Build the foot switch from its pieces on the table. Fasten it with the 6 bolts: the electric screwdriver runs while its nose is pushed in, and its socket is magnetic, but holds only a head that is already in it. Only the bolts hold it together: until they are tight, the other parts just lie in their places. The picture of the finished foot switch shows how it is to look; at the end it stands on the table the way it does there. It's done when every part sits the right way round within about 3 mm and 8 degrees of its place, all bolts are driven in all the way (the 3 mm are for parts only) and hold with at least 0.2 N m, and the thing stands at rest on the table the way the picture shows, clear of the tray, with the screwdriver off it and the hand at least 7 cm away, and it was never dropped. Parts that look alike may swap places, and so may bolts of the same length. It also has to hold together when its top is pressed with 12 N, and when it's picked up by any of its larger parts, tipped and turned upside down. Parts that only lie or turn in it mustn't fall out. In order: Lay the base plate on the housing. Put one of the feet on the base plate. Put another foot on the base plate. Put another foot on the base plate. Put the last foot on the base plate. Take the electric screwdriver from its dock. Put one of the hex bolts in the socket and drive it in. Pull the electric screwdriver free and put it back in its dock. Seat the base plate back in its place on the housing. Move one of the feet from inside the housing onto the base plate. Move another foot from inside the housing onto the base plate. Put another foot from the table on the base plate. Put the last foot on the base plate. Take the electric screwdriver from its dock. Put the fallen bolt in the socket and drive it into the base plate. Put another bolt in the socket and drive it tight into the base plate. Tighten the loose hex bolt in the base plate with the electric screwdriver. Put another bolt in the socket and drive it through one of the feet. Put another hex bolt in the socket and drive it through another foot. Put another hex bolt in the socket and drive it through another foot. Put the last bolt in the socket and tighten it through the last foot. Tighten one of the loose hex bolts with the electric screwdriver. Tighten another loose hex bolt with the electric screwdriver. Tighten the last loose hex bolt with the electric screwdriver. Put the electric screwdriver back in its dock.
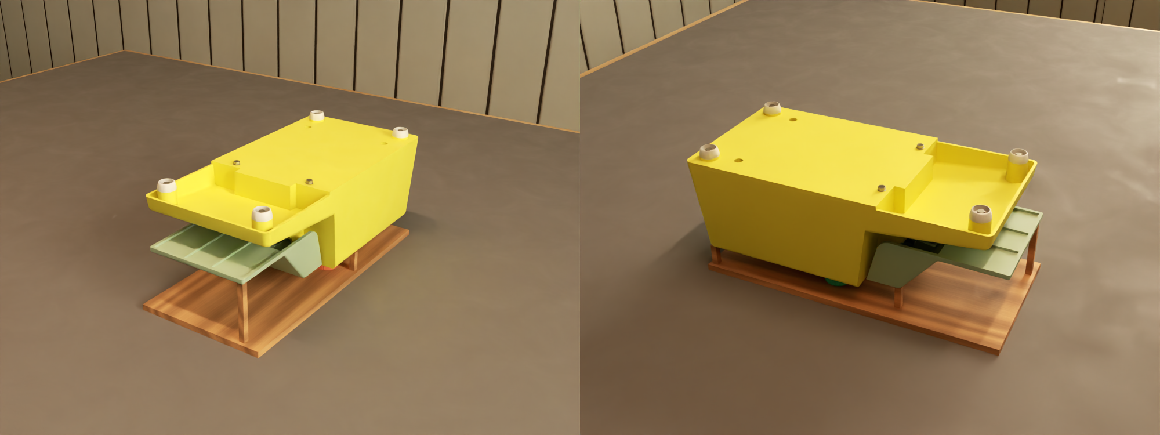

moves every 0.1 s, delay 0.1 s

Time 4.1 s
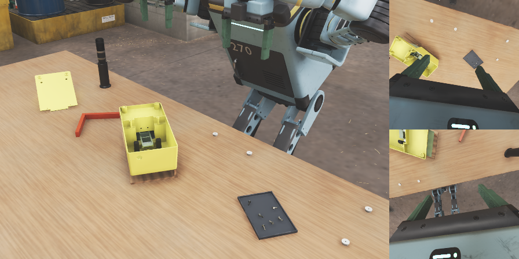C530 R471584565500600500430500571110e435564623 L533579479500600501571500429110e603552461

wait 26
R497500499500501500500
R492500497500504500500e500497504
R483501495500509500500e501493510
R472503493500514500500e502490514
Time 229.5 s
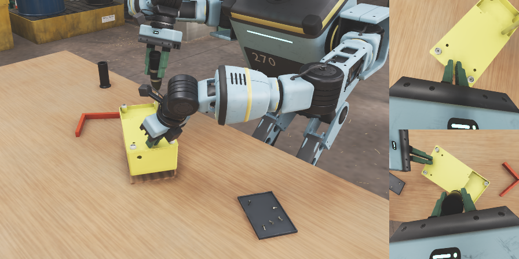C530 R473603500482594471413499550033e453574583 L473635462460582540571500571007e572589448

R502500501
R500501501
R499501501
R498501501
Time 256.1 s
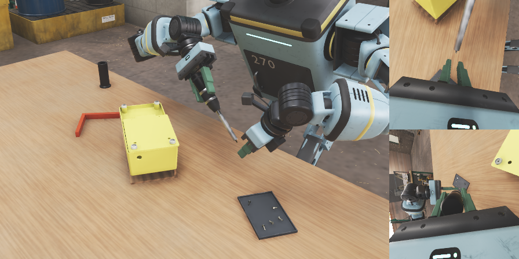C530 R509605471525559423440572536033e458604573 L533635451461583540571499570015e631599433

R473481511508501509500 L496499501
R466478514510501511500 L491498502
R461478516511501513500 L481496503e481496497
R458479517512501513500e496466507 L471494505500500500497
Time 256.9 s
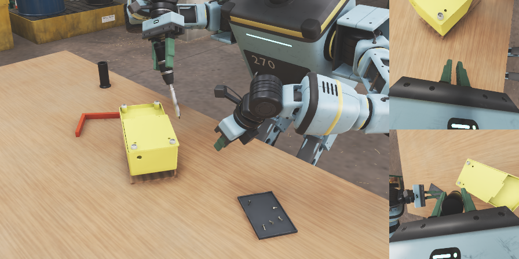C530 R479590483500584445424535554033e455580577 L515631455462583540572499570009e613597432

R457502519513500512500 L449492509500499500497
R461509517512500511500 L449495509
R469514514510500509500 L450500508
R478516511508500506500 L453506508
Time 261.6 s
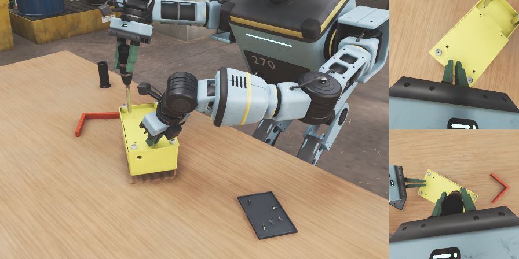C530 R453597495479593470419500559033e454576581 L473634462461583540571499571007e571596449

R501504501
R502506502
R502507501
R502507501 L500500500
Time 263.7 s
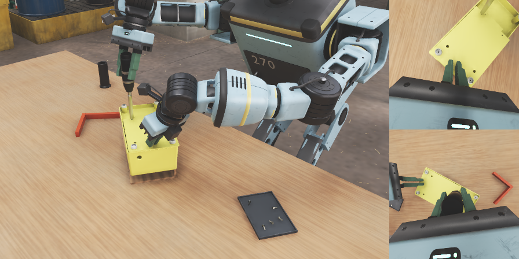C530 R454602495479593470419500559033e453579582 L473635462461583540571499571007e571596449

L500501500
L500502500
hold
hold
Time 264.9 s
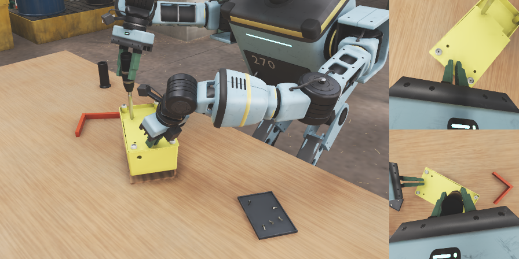C530 R454602495479593470419500559033e453579582 L473635462461583540571500571007e571596449

R498499499 L498501499
R498500499 L498501499
hold
hold
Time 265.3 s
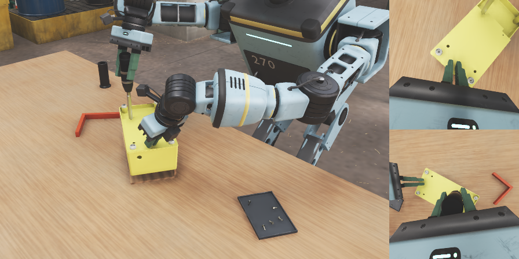C530 R453602495479593470419500559033e453579582 L472635462461583540571499571007e570596449

hold
hold
hold
hold
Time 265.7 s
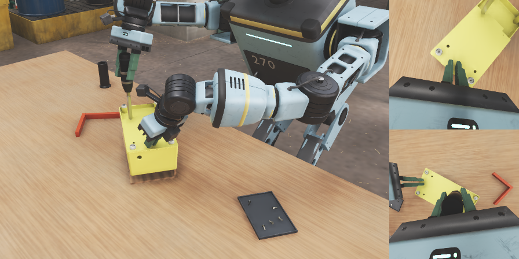C530 R453602495479593470419500559033e453579582 L472635462461583540571499571007e570596450

hold
hold
hold
hold
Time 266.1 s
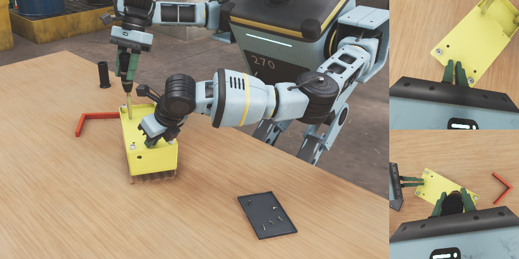C530 R453602495479593470419500559033e453579582 L472635462461583540571499571007e570596450

hold
hold
hold
hold
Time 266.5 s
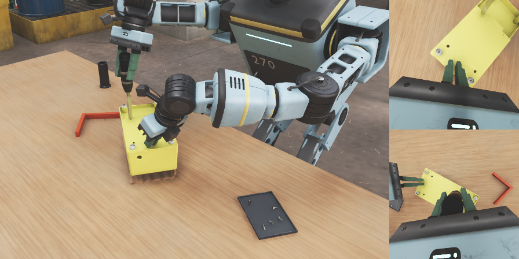C530 R453602495479593470419500559033e453579582 L472635462461583540571499571007e570596450

hold
hold
hold
hold
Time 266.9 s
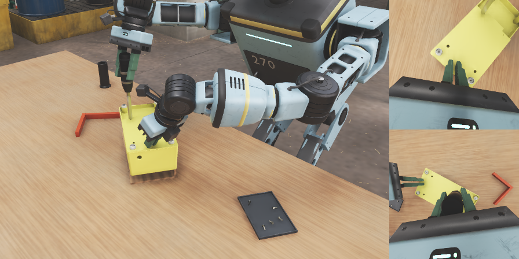C530 R453602495479593470419500559033e453579582 L472635462461583540571499571007e570596450

hold
L500501500
hold
hold
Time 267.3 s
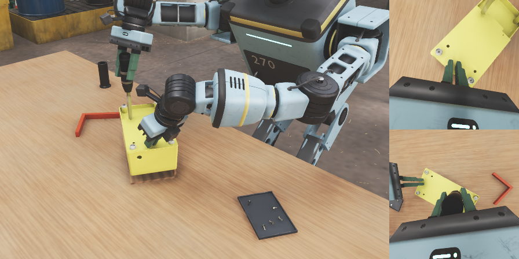C530 R453602495479593470419500559033e453579582 L472635462461583540571500571007e570596450

hold
hold
hold
hold
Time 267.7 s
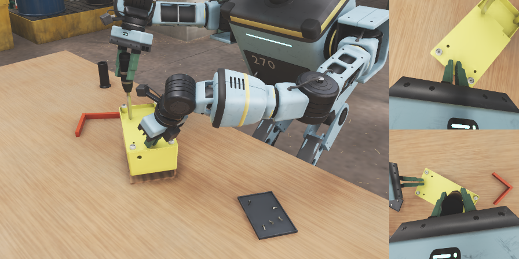C530 R453602495479593470419500559033e453579582 L472635462461583540571500571007e570596450

hold
hold
hold
hold
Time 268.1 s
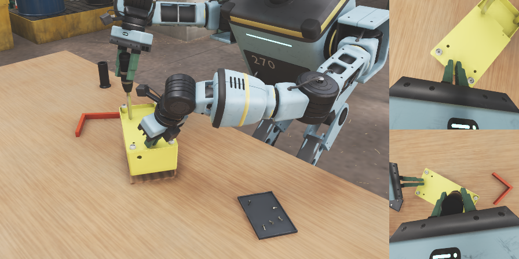C530 R453602495479593470419500559033e453579582 L472635462461583540571500571007e570596450

hold
hold
hold
hold
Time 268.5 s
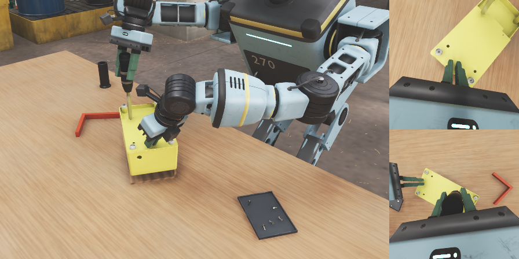C530 R453602495479593470419500559033e453579582 L472635462461583540571500571007e570596450

hold
hold
hold
hold
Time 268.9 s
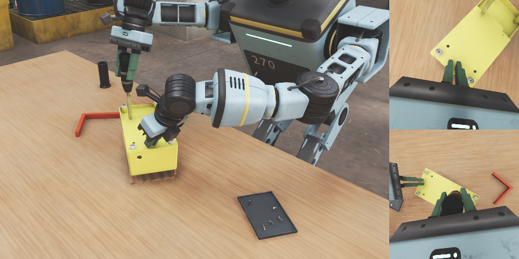C530 R453602495479593470419500559033e453579582 L472635462461583540571500571007e570596450

hold
L500499500
R499499500 L500498500
L500497500
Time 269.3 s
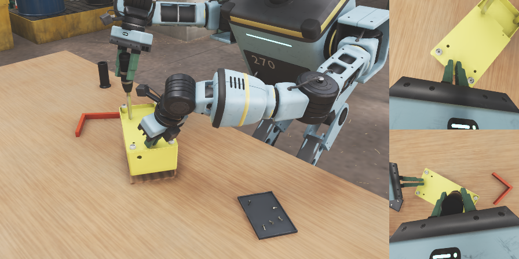C530 R453602495479593471419500559033e453579582 L472635462461583540571499571007e570596450

R500500501 L500497501
hold
R500501500 L500499500
hold
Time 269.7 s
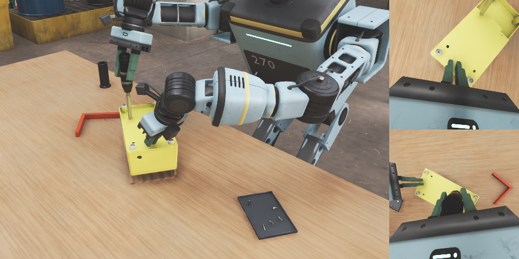C530 R453603495479593470419500559033e453579582 L472634462461583540571499571007e570595450

hold
hold
hold
hold
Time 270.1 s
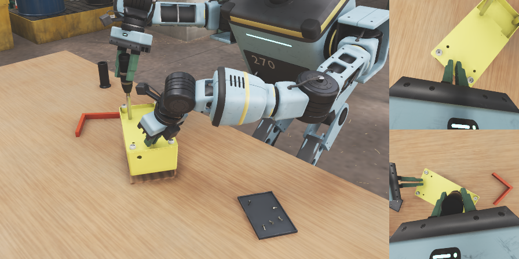C530 R453603495479593470419500559033e453579582 L472634462461583540571499571007e570595450

hold
hold
hold
hold
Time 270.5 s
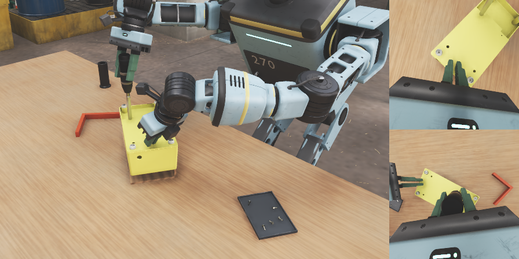C530 R453603495479593470419500559033e453579582 L472634462461583540571499571007e570595450

hold
hold
hold
hold
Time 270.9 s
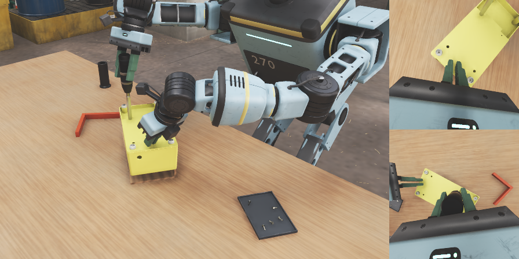C530 R453603495479593470419500559033e453579582 L472634462461583540571499571007e570595450

hold
hold
hold
hold
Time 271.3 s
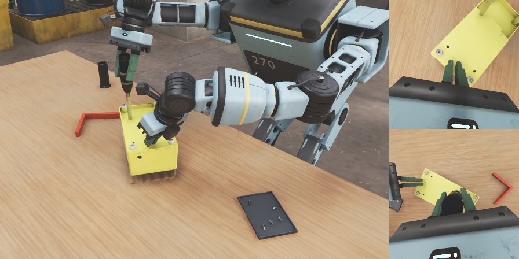C530 R453603495479593470419500559033e453579582 L472634462461583540571499571007e570595450

hold
hold
hold
hold
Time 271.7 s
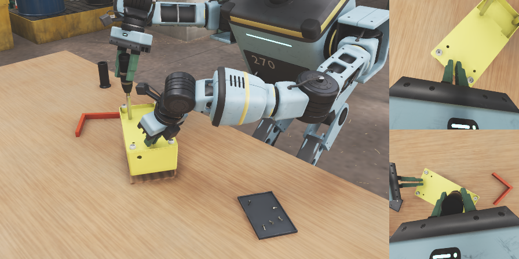C530 R453603495479593470419500559033e453579582 L472634462461583540571499571007e570595450

hold
hold
hold
hold
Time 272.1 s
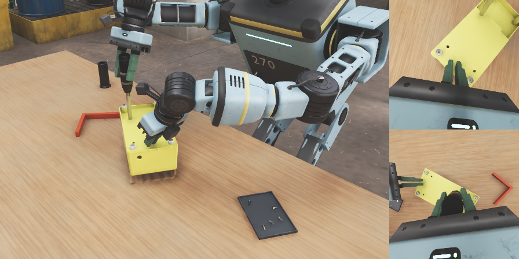C530 R453603495479593470419500559033e453579582 L472634462461583540571499571007e570595450

hold
hold
hold
hold
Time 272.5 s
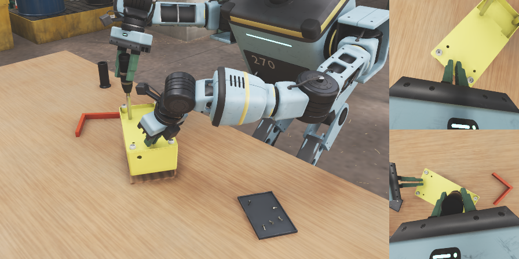C530 R453603495479593470419500559033e453579582 L472634462461583540571499571007e570595450

hold
hold
hold
hold
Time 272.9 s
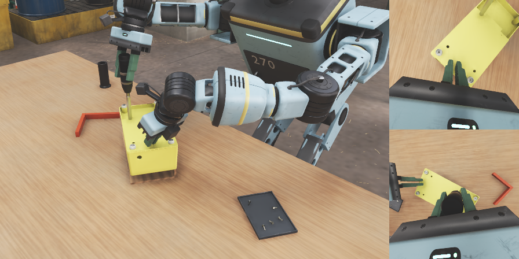C530 R453603495479593470419500559033e453579582 L472634462461583540571499571007e570595450

hold
hold
hold
hold
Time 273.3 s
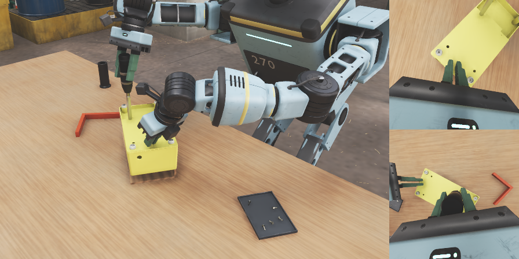C530 R453603495479593470419500559033e453579582 L472634462461583540571499571007e570595450

hold
hold
hold
R500500499
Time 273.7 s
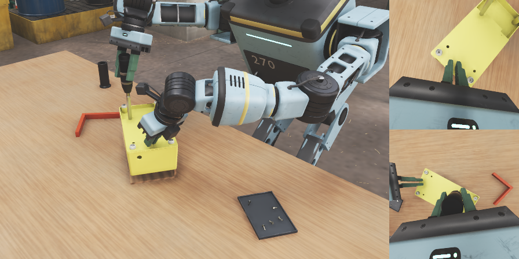C530 R453603495479593470419500559033e453579582 L472634462461583540571499571007e570595450

R500501498
hold
R500501499
R501500499
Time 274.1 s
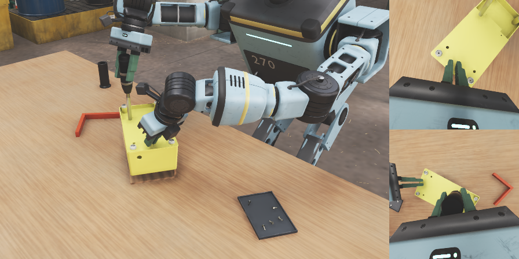C530 R453603494479593471419500559033e453579581 L472634462461583540571499571007e570595450

hold
hold
R501501499
hold
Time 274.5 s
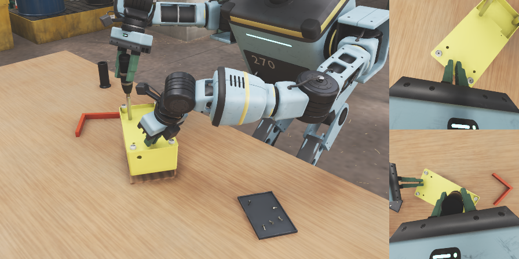C530 R453603494478593471419499559033e453579581 L472634462461583540571499571007e570595450

hold
hold
hold
hold
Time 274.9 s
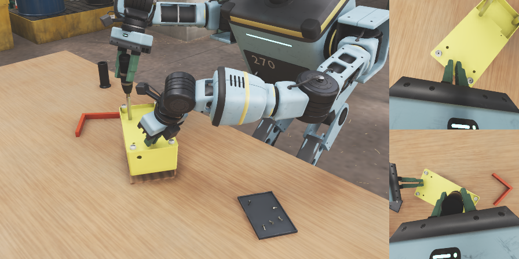C530 R453603494478593471419499559033e453579581 L472634462461583540571499571007e570595450

hold
hold
hold
hold
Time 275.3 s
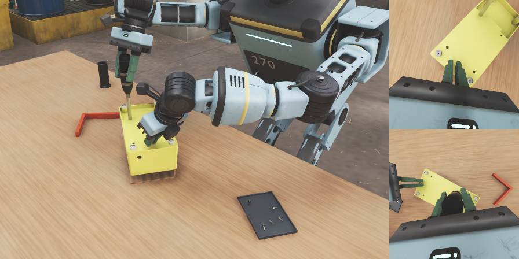C530 R453603494478593471419499559033e453579581 L472634462461583540571499571007e570595450

hold
hold
hold
hold
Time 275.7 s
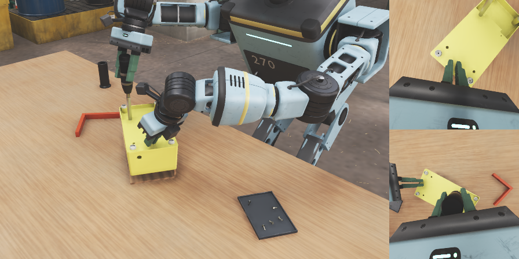C530 R453603494478593471419499559033e453579581 L472634462461583540571499571007e570595450

R500501500
hold
hold
hold
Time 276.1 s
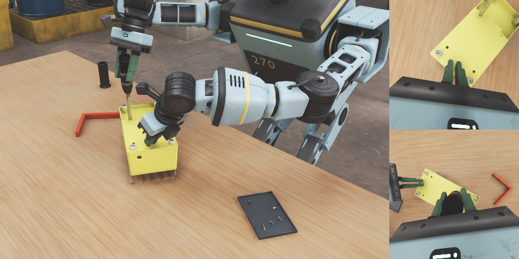C530 R453603494478593470419499559033e453579581 L472634462461583540571499571007e570595450

hold
hold
hold
hold
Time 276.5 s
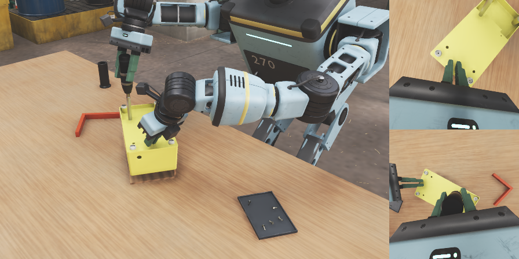C530 R453603494478593470419500559033e453579581 L472634462461583540571499571007e570595450

hold
hold
hold
hold
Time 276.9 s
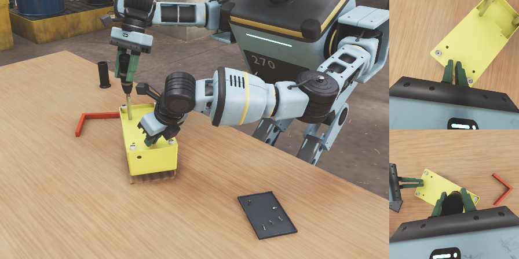C530 R453603494478593470419499559033e453579581 L472634462461583540571499571007e570595450

hold
hold
hold
hold
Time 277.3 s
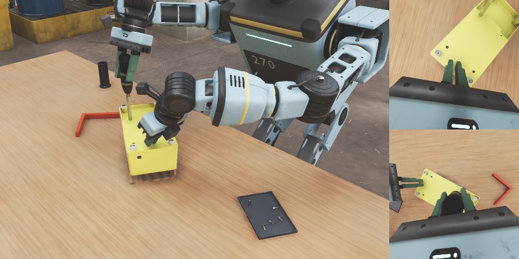C530 R453603494478593471419499559033e453579581 L472634462461583540571499571007e570595450

hold
hold
hold
hold
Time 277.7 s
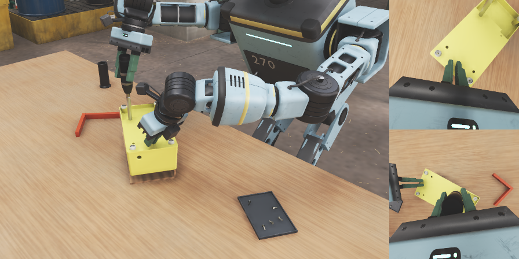C530 R453603494478593470419500559033e453579581 L472634462461583540571499571007e570595450

hold
hold
hold
hold
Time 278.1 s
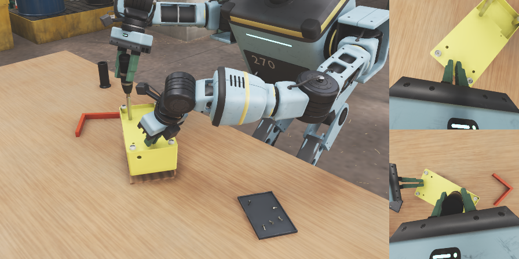C530 R453603494478593470419500559033e453579581 L472634462461583540571499571007e570595450

hold
hold
hold
hold
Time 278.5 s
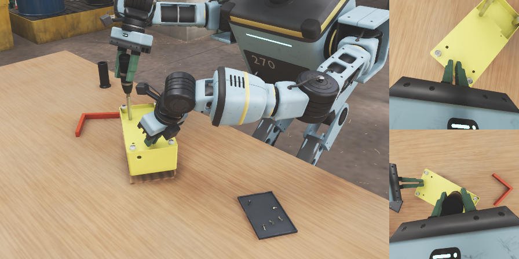C530 R453603494478593470419500559033e453579581 L472634462461583540571499571007e570595450

hold
hold
hold
hold
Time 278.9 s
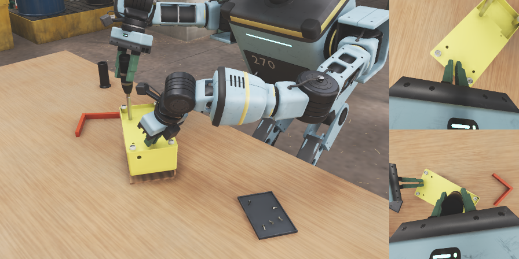C530 R453603494478593470419499559033e453579581 L472634462461583540571499571007e570595450

hold
hold
hold
hold
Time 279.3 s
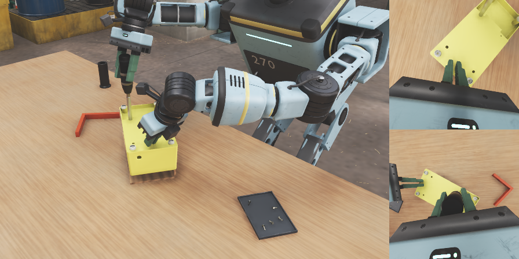C530 R453603494478593470419500559033e453579581 L472634462461583540571499571007e570595450

hold
hold
hold
hold
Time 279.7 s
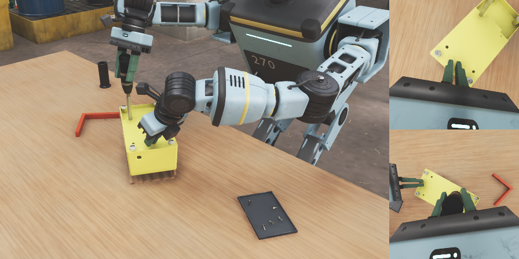C530 R453603494478593470419500559033e453579581 L472634462461583540571499571007e570595450

hold
hold
hold
hold
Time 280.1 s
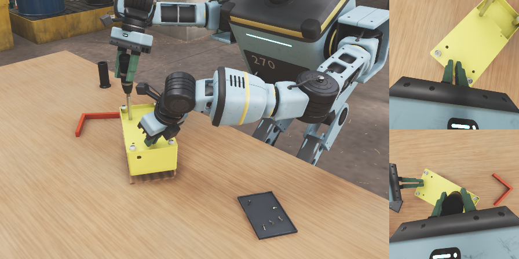C530 R453603494478593470419500559033e453579581 L472634462461583540571499571007e570595450

hold
hold
hold
hold
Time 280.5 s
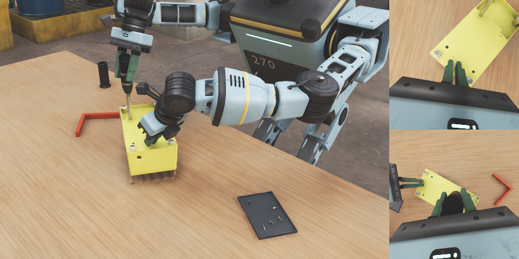C530 R453603494478593470419500559033e453579581 L472634462461583540571499571007e570595450

hold
hold
hold
hold
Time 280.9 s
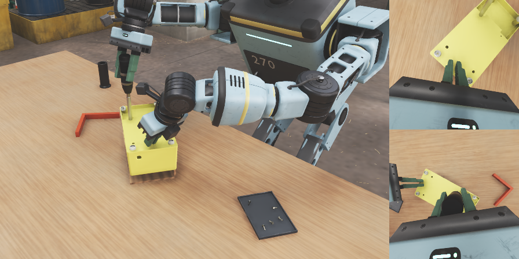C530 R453603494478593470419500559032e453579581 L472634462461583540571499571007e570595450

hold
R500500501
hold
R500499502
